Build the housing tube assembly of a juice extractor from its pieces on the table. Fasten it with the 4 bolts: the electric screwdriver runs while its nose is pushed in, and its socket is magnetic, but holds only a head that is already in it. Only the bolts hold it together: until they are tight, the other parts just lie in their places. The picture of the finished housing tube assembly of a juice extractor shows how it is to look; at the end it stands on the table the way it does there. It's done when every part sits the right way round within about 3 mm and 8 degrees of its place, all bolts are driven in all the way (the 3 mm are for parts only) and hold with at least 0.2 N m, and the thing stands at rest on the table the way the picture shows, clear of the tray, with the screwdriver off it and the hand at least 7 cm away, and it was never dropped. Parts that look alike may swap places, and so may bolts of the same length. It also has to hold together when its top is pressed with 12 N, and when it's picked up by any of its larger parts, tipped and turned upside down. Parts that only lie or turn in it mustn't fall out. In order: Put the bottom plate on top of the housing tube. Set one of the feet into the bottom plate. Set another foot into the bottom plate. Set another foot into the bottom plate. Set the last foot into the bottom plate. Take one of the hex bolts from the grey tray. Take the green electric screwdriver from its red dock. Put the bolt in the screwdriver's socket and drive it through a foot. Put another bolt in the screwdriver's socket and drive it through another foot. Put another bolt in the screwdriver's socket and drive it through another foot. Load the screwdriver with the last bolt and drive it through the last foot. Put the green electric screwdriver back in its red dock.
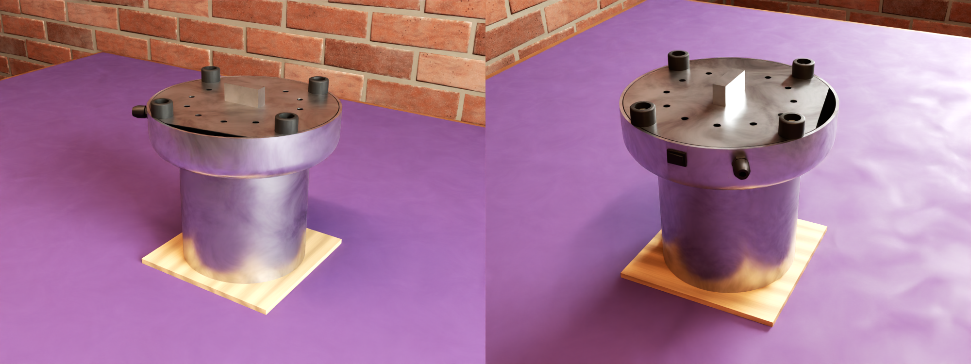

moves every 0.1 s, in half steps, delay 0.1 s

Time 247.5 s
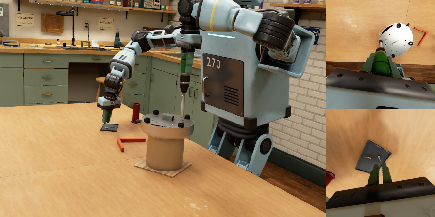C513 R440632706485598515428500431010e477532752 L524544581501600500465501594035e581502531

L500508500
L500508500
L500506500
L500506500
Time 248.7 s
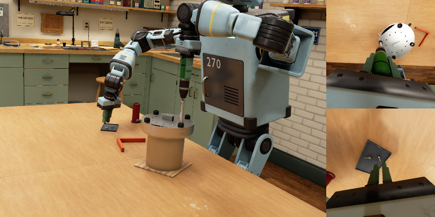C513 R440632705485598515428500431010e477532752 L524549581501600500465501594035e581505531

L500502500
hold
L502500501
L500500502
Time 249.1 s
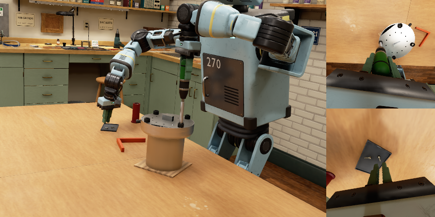C513 R440632705485598515428500431010e477532752 L524550581501600500465501594035e581505531

hold
hold
L500498500
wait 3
L500500500
L500504500
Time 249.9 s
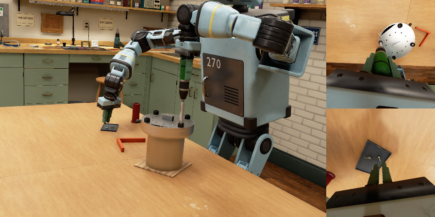C513 R440632706485598515428500431010e477532752 L524550581501600500465501594035e581505531

L502508500
L502510500
L500512500
L500508500
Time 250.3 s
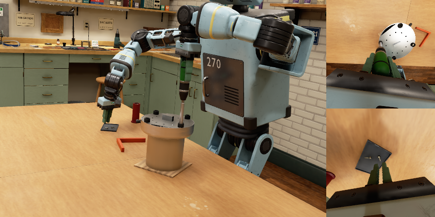C513 R441632706485598515428500431010e477532752 L524551581501600500465501594035e581506531

hold
hold
L500508500
hold
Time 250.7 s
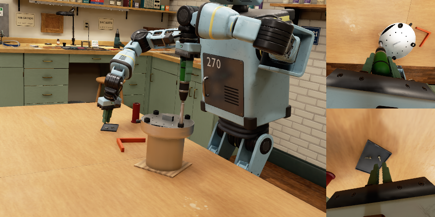C513 R441632706485598515428500431010e477532752 L524551581501600500465501594035e581506531

L500508500
hold
L500508500
hold
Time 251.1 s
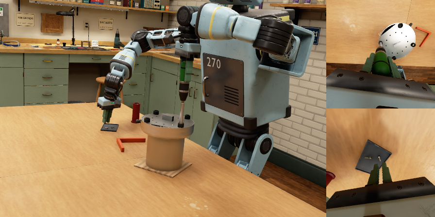C513 R441632706485598515428500431010e477532752 L524552581501600500465501594035e581506531

L500508500
hold
hold
hold
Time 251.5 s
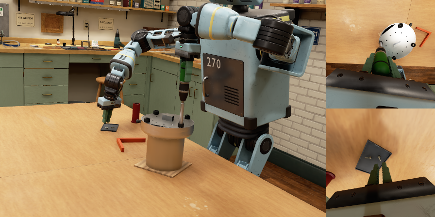C513 R441632706485598515428500431010e477532752 L524552581501600499465501594035e581506531

hold
Le487564499
L500508500
hold
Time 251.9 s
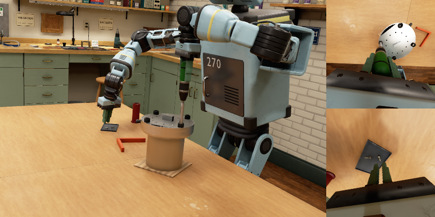C513 R441632706485598515428500431010e477532752 L524552581501600499465501594035e579511531

hold
hold
L500510500
hold
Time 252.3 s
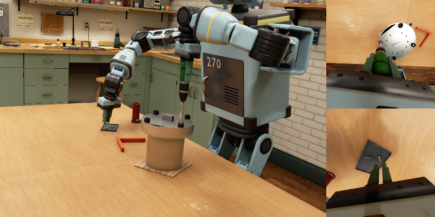C513 R441632706485598515428500431010e477532752 L524552581501600500465501594035e579514531

hold
L500508500
hold
L500510500
